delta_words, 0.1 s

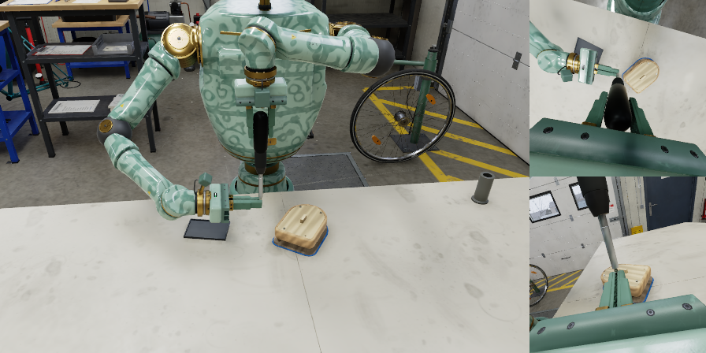R -17 646 907, 99 7 11, 11 0 -99, 2. L -8 443 906, 0 100 0, 99 0 11, 35. Camera 756, 0 53 85, 100 0 0

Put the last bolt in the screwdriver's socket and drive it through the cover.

R up 4 near 1 open 1 L up 1 tipaway 0 close 10
